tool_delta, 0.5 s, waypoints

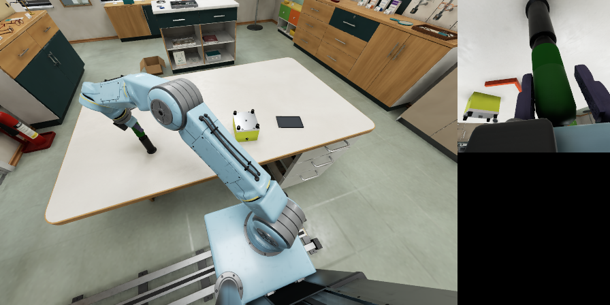R -388 481 467, 13 96 23, -86 0 50, 47. Base. Camera 1408, 0 81 58, 100 0 0

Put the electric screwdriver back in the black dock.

R492496470
